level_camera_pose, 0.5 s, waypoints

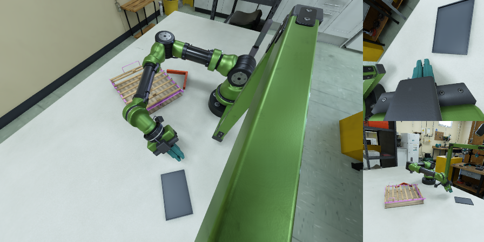R -8 462 101, 58 72 -39, -79 39 -46, 6. Camera 528, 0 88 47, 100 0 0
R498615275558572461421539454006

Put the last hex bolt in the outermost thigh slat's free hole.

R498611299560578481421561503004
